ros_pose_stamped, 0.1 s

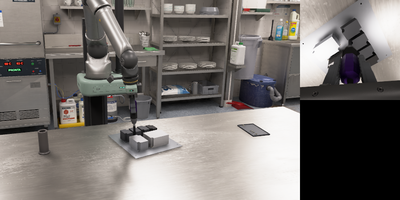R 509 70 166, -8 11 -99, -97 24 10, 31. Base. Camera 1755 -285 595, -90 31 -29, 32 95 2
pose: {position: {x: 0.5090, y: 0.0697, z: 0.1660}, orientation: {x: -0.614, y: 0.787, z: 0.065, w: 0.003}}
gripper: {position: 0.0306}
base: {forward: 0.0000, left: 0.0000, turn_left: 0.000}

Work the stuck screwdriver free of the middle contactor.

pose: {position: {x: 0.5092, y: 0.0691, z: 0.1683}, orientation: {x: -0.614, y: 0.786, z: 0.065, w: -0.007}}
gripper: {position: 0.0000}
